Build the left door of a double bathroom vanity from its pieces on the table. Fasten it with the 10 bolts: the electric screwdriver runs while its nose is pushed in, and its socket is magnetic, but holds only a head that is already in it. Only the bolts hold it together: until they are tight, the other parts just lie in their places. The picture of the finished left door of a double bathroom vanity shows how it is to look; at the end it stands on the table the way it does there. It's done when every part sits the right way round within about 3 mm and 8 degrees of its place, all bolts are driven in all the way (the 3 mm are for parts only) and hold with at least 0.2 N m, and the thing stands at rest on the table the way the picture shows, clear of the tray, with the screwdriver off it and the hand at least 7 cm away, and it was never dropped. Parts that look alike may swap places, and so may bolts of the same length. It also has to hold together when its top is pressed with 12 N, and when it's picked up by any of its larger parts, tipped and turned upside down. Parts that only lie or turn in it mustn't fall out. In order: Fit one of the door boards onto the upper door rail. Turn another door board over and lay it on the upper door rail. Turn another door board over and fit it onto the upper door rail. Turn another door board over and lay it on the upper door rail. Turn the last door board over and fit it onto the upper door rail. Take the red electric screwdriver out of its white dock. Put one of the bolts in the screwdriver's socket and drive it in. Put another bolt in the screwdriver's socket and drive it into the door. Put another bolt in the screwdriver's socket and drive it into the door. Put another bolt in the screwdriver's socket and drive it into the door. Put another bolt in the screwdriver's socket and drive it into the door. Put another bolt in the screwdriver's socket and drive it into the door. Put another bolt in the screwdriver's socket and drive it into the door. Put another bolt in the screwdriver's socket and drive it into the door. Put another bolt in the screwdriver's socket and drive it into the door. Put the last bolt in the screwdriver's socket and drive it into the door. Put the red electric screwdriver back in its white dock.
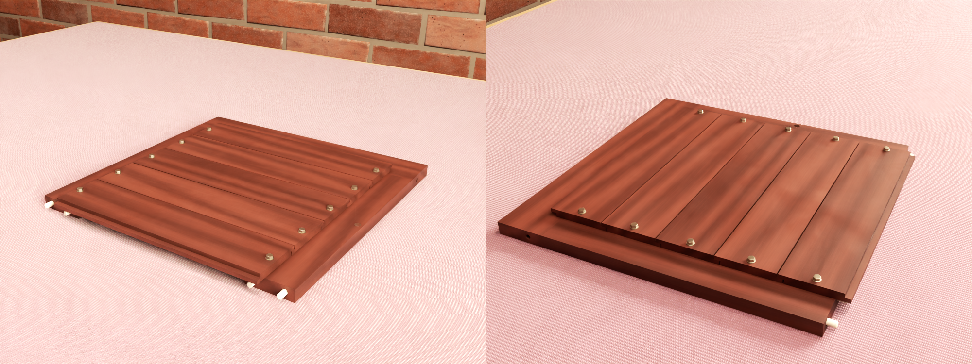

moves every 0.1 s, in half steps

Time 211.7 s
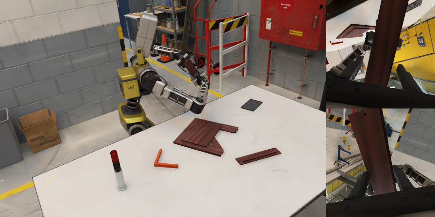C529 R541695731478495597415550483057e530697609 L533682730541523412583450525080e448660811

L484492534
R498500496499500499500 L478492543504502498496
R500500486497500494500 L476496549510504496500
R505500469494498486500 L476506549521508492500
R509502445488494478500 L481518546535512487500
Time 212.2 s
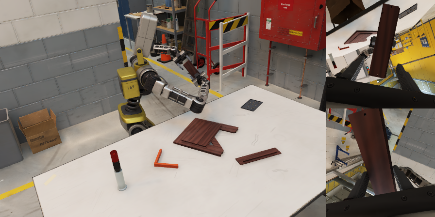C529 R541695726477500597419556480057e530694606 L527682742538532413581444515076e438660812

R511504422485492469500 L484530540546516481500
R512506404481492462500 L485536536553520479500
R510506394479490458500 L488538536556524479500
R512504389478488457500 L488538536555528480500
R513506388478486457500 L488538536555532483500
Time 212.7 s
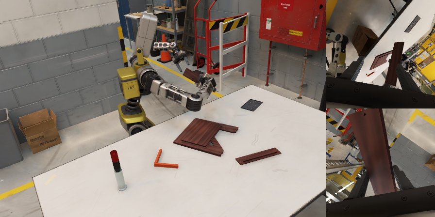C529 R544696698474528592447575462057e525680586 L524692753530565430566433467076e438658812

R514508387478484459500 L487538534555536486500
R513510385479480461500 L484540534553538488500e517480497
R512510387479478461500 L484538537551540490500
R513512388478476459500 L484536540549542495500
R516518388478476462500 L485536539548544496500
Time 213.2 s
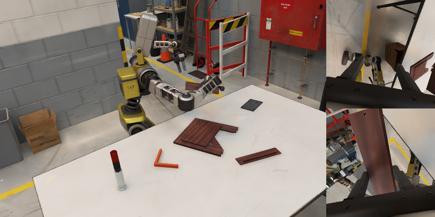C529 R547699667473556578486578439057e513671573 L520702763516590460537457418076e443653811

R519520385478474465500 L485534539547546500500
R514518384478470465500 L485532539545548505500
R513520385478468468500 L485532539541546506500
R514520384477468469500 L485528533537542508500
R516520382477468469500 L486522526528534508500
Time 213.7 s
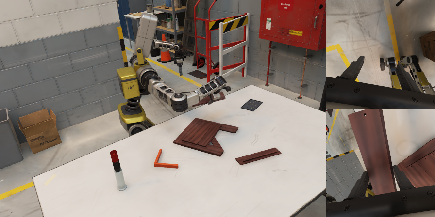C529 R551704635476579557527562426057e504667567 L516711773502600493498493400076e450651810

R514520384477466472500 L492512517520522505500
R514522387477464475500 L495506511511512503500e507490496
R514522387477462478500
R514522387475462479500
R514522387474462481500 L500500500500500500500
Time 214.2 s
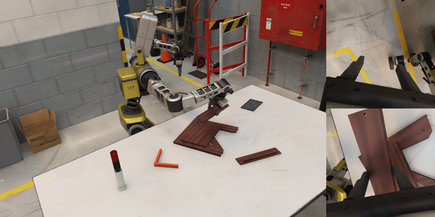C529 R554710604480593530563536431057e498665564 L515712775500600500490500401076e452649809

R515522389476462482500
R513522399478466485500
R511520416483472489500
R509514445489480492500
R506506470491488495500
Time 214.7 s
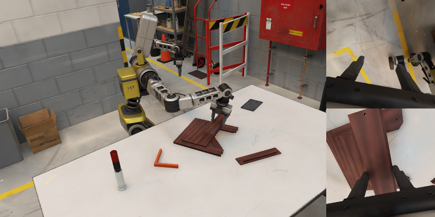C529 R557715582485598511582518446057e494664562 L515712775500600500490500401076e452649809

R503502489
hold
R500500500
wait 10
R500502500
R501510501
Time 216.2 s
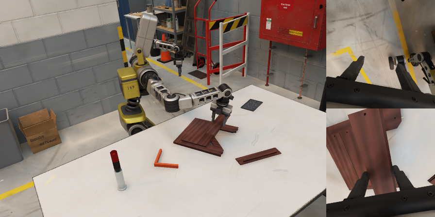C529 R557715582485599509583517446057e494664562 L515712775500600500490500401076e452649809

R501520501
R501538501
R500556500
R500566500
R500566500
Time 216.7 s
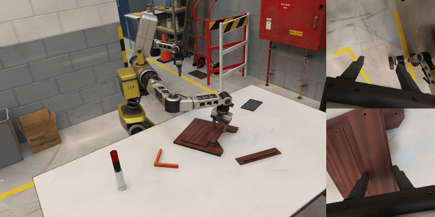C529 R557729582485598509583517446057e495665562 L515712775500600500490500401076e452649809

R500556500
R500544500
R501528501
R501514501
R501506499
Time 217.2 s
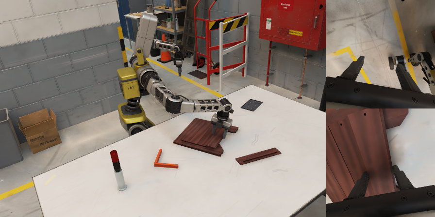C529 R557738582485598509583517446057e496667563 L515712775500600500490500401076e452649809

hold
R500504500
R500504500
R500504500
R500504500
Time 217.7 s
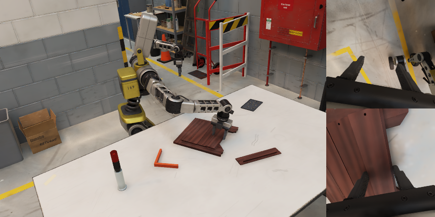C529 R557739582485599509583517446057e497667563 L515712775500600500490500401076e452649809

hold
R500502500
hold
R499502499
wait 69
R500502500
hold
R500500500500500500514
R500500500500500500511
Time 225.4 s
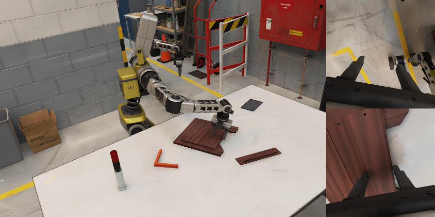C529 R557739582486599509583517446071e497667563 L515712775500600500490500401076e452649809

hold
hold
hold
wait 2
R500494500
R500486500
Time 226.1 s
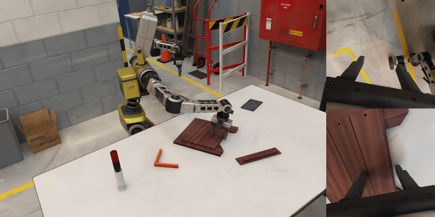C529 R557738582486599509583517446068e496667563 L515712775500600500490500401076e452649809

R503472494501502499500
R507462487501504496508
R513460469500512492500
R523460450501522484500
R534468427502532477500
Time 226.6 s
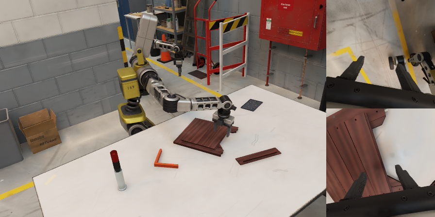C529 R561728573496599511577510436073e493664561 L515712775500600500490500401076e452649809

R540478411502538472500
R543490403505540469500
R543498397508542469500
R544506399512542470500
R545512401513540469500
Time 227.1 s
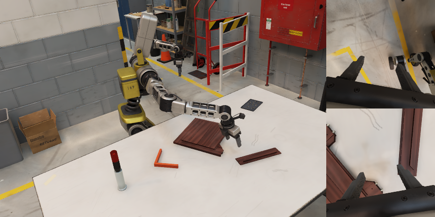C529 R573727546529595514547499412076e489662560 L515712775500600500490500401076e452649809

R540518411514536471500
R534520421512532476500
R526518441508522483500
R516514463505514489500
R510506484
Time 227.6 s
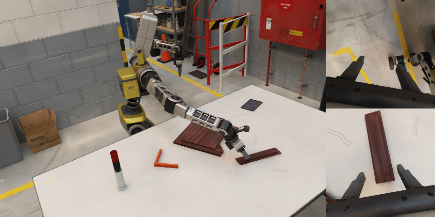C529 R580731530548587514526501404076e495667562 L515712775500600500490500401076e452649809

R503502494
hold
hold
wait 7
R500506500
R499516501
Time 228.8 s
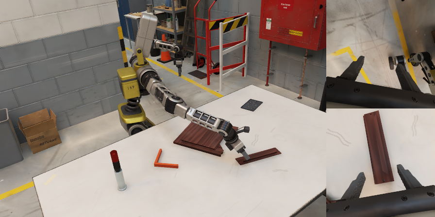C529 R580732530548587513526500404076e496668563 L515712775500600500490500401076e452649809

R499530501500502500500
R500542500
R500544500
R501532501
R500518500
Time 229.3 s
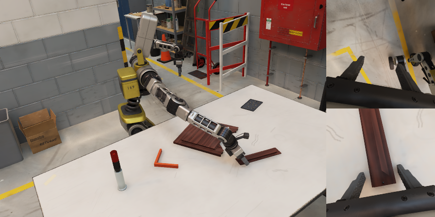C529 R580741530548587513526500403076e499671564 L515712775500600500490500401076e452649809

R500510500
R499506499
hold
hold
R500502500500500500460
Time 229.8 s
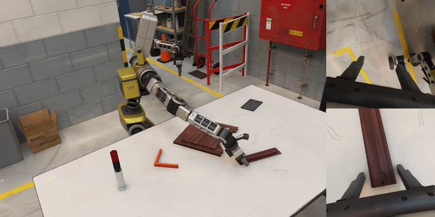C529 R580742530548587513526500403076e499672564 L515712775500600500490500401076e452649809

R500502500500500500460
R500502500500500500460
R500502500500500500490
R500502500500500500490
R500502500500500500490
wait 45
R500500500 L501500499500500500504
R500496500 L503498494497496500500
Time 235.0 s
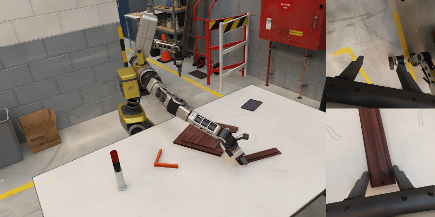C529 R580742530548586513526500403057e499672564 L515712775500600500490500400080e452649809

R499484501 L504496490493490499500
R499468504501500501500 L507492484487484499500
R499454513504502501500 L509490476480476498500
R496444530509506505500 L512486470476470496500
R493440548514510508500 L513484469476468496500
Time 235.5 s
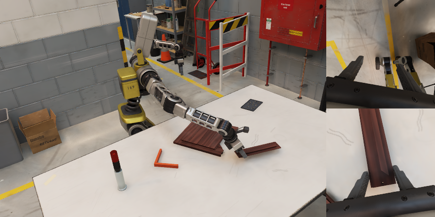C529 R579731534546588515522505403057e494667562 L517709769504599484511484402080e451650809

R490438568520512511500 L516484469476468496500
R486438581523514514500 L516484469473466496500
R485438588524516515500 L516482469473466496500
R482438591526518516500e476492493 L516484469473468499500
R482440591527518518500 L516486469472470503500e496502502
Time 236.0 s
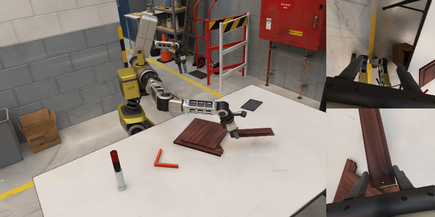C529 R575714557537589528505528404057e485661559 L522705760513592463540461417080e449652810

R484442592526516519500e489496497 L515486470470472505500
R485442594526518519500 L515486470470472505500
R485448597525518521500 L513490469470472508500
R484450598523518522500 L515486467470472508500
R481454601523518525500 L516486469470472508500
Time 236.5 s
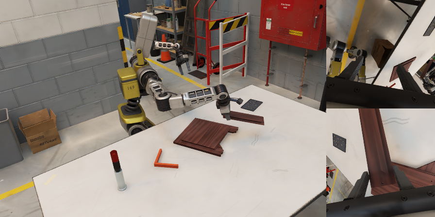C529 R571699583525587542481547414057e484660559 L526701751520580443562444445080e448654810

R480454599523518525500 L516488469469474509500
R482452599523518525500 L515490470468474511500
R484452601523518525500 L513492469466476512500
R482454602522518526500 L513492469466478512500
R480460605519518529500 L515492470466480515500
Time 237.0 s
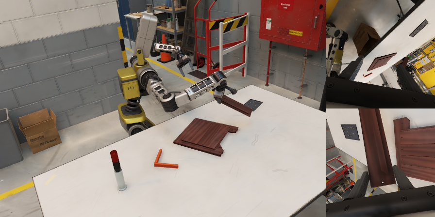C529 R566687611513582556455555430057e491662561 L530698742527562426578441479080e449657811

R480466605518516531500 L514492471466482515500
R478468604519516532500e541508517 L515490473466482515500
R481468604519516532500 L515490470465482516500
R482470605518516534500e547508526 L514492471466482518500
R483472608516516535500 L514496471466484518500
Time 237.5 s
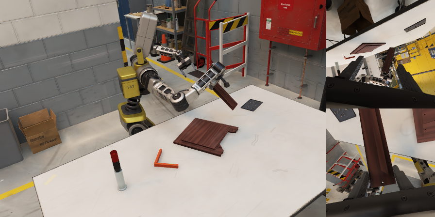C529 R561678640498573568429547447057e504665566 L534696734533541415588453511080e451661810

R481476609513516535500e552508533 L514496471465488519500
R480480611513516535500 L512498473464490521500
R480484611512514537500 L512496473464492521500
R480490608511512538500 L512494473465492519500
R480490608511512538500 L515496473465494519500
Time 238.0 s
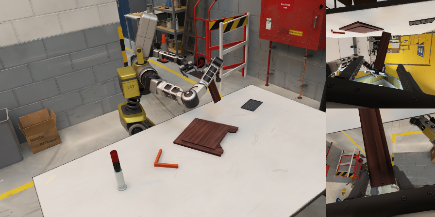C529 R555674671484562577410523462057e519669578 L537695726534518408593479531080e455668809

R480488605511512538500e545506549 L515498473465494519500
R484490592509510534500 L516498469469494518500
R490492574506508528500 L519498460475496515500
R493496548506506520500 L523498447483496509500e539520482
R496498527503504511500 L524502443490498504500
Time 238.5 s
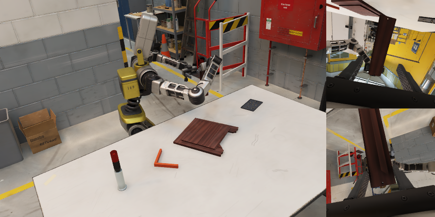C529 R552672691475551582405501470057e529670590 L543695715537501407593499537080e463677806

R499498510502502504500 L521498443
L519500451
L513500466
L508500480
hold
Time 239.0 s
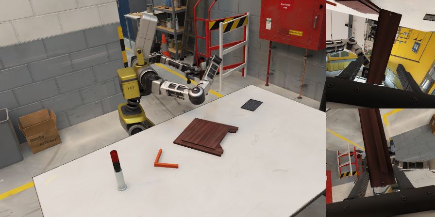C529 R552672692475551582404500470057e529671590 L546695705537500407593500537080e471680801

L501500499
hold
R500500500
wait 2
R500500497500502500500 L500500497 B500500494
R500500489500504500500 L503500489500502500500 B499500484
R502500474501506501500 L504500476500506500500 B498500472
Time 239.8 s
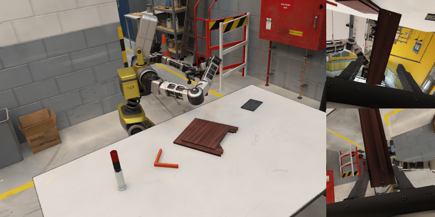C529 R552672688478551583403500474057e526671587 L547695702534500406594500534080e475680799

R502500466501508501500 L505500466500508500500 B497500462
R501500462500508500500 L505500463500510500500 B497500452
R499498463500508500500 L502500466500510500500 B496500443
R498500468500508500500 L501500467500508500500 B496500436
R494500472500508500500 L499500472501506501500 B495501431
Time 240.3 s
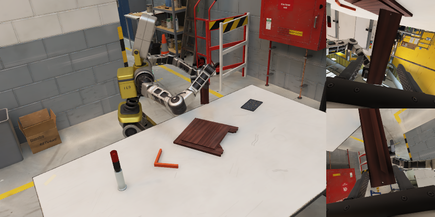C529 R548672657501550586400500501057e497670565 L547695671507500400600500507080e501680783

R494500478500506500500 L500500477501506501500 B495501426
R495498482500504500500 L497500483500504500500 B495500423
R494500486500504500500 L495500485 B495500422
R494500492 L497500492500502500500 B495500423
R497498500 L500498500 B495500426
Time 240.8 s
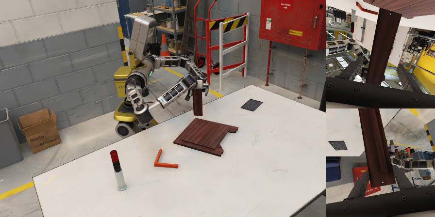C529 R531672622529550581406500534057e452670551 L535695635474500403597500474080e527680756

R504500504500498500500 L503500506500498500500 B495500430
R507500510500496500500 L504500510 B495501436
R510500515500496500500 L507500515500496500500 B496501443
R515500519499494501500 L513500521500494500500 B497500452
R517500519500494500500 L515500522500492500500 B498500461
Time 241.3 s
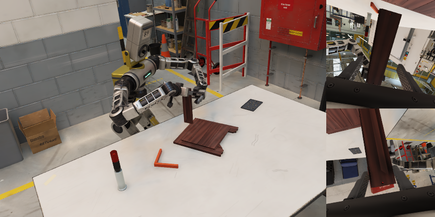C529 R515672604545551574414500552057e424670552 L521695617455500411589500455080e540680737

R520500522500492500500 L516500524500492500500 B498500472
R525500526500492500500 L519500529500492500500 B499500483
R526500528500492500500 L522500532500490500500 B500500492
R522500524500492500500 L519500524500492500500 B503500490
R507498510 L506500508 B507500479
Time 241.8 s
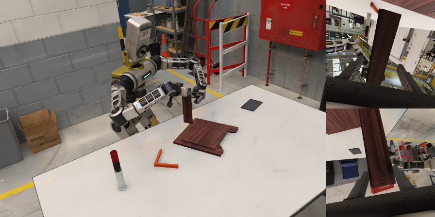C529 R516672605544551574414500551057e425671553 L522695618456500410590500456080e542680738

R488500486500504500500 L491500486500504500500 B512499464
R474500472501510499500 L478500471500510500500 B517499450
R470500468501512499500 L471500467500512500500 B521499440
R471500475500510500500 L474500472500510500500 B523499433
R477500484500506500500 L480500481500508500500 B523499430
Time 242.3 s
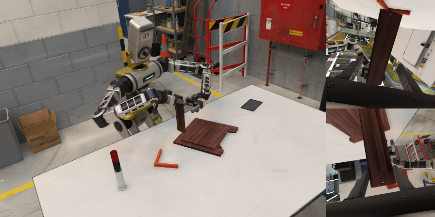C529 R501672580562550560431500572057e399670553 L510695591434500425575500434080e558680702

R483500489500504500500 L484500488500506500500 B523498429
R490500496 B523498432
R500500500 L500500500 B521499438
R511500505500498500500 L511500505500496500500 B518499447
R521498509500494500500 L520500511500492500500 B514499458
